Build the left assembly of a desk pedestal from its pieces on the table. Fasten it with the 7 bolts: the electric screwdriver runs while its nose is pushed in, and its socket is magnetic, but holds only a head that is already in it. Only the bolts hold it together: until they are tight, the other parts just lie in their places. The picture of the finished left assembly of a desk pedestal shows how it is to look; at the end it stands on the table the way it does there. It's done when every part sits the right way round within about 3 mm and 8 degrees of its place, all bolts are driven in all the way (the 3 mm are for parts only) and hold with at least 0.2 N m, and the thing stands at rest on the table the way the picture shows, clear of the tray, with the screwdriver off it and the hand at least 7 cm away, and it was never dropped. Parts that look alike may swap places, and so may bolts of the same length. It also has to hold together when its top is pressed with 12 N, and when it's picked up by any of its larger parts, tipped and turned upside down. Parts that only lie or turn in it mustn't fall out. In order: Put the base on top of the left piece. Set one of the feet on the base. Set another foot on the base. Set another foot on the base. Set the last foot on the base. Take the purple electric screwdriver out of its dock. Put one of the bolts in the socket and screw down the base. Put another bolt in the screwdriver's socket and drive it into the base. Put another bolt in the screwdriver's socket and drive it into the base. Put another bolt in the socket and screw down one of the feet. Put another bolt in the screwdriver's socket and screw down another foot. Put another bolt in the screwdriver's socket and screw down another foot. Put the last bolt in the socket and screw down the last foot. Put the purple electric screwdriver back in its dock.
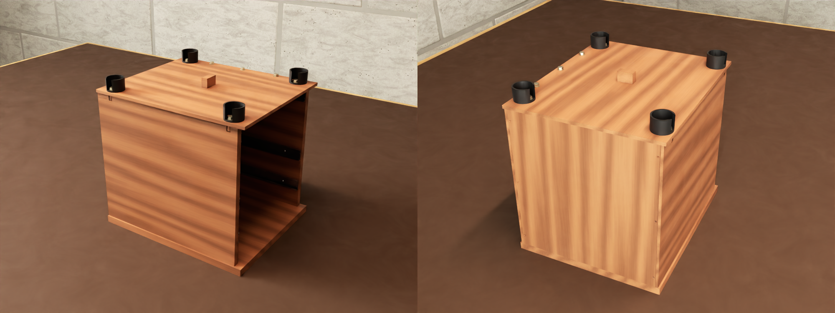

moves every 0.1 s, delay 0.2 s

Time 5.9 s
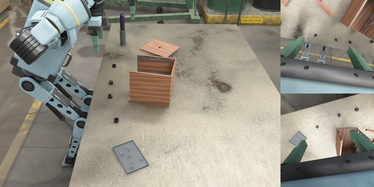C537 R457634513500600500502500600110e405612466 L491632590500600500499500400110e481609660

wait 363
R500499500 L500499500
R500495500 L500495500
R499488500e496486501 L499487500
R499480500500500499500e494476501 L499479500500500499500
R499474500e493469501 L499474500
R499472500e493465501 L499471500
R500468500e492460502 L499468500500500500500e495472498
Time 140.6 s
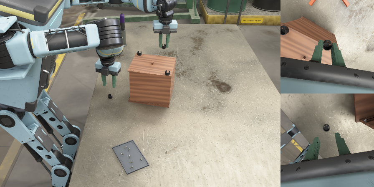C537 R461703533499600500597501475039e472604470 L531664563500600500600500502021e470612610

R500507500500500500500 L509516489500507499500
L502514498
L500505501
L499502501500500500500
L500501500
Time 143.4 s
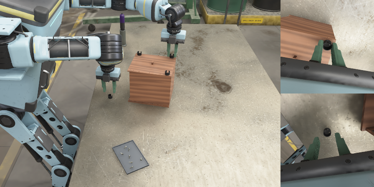C537 R461710533500600500599500484039e472615468 L539670554501600500598499479021e475615596

L501502500
L501502501
hold
L499502500
hold
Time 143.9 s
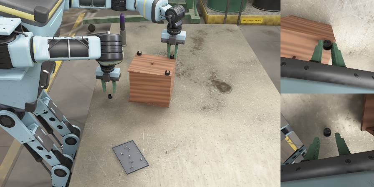C537 R461710533500600500599500484039e472615468 L539672554501600500598500479021e475615596

L500501499
L501501499
L501502499
hold
L500502500
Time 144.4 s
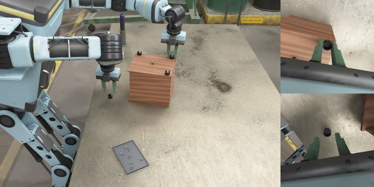C537 R461710533500600500599500484039e472615468 L539672554500600500598500479021e475616596

hold
hold
R500500500 L500501499
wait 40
R500503500
R501507501
R501512501
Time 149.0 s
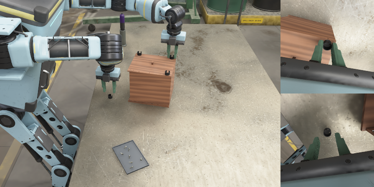C537 R461710533500600500599500484039e472615468 L539672554501600500598499479021e475616596

R501517500e497517500
R500517500e497520497
R500512500e498517496
R500507499
hold
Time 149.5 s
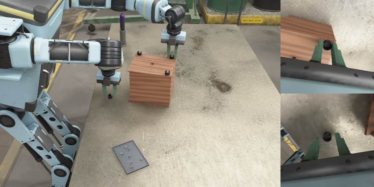C537 R461717533500600500599500484039e471621468 L539672554501600500598499479021e474615595

hold
R500500500500500500461
hold
hold
hold
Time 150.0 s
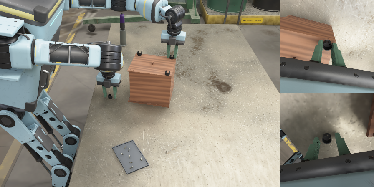C537 R461718533500600500599500484035e471624468 L539672554501600500598499479021e475616596

hold
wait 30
L500501500500500500516
R500495500
R500489500
R501478500 L500495500
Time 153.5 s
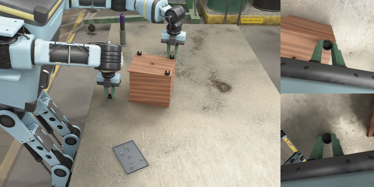C537 R461718533500600500599500484021e471624468 L539672554501600500598500479030e475616596

R501466500 L500489501
R503457500 L497482508
R504453500 L492478518
R505452500500498500500 L487481530
R506452499500496500500 L482490540
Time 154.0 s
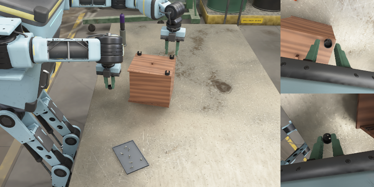C537 R462701533500600500599500484021e473614465 L538667556501600500598499479037e474614597

R507452498500492501500 L480496546
R509452497500488501500 L480499547
R516456496500485500500 L481500546500500501500
R524460494500482500500 L481501546
R534471491499483500500 L480502546
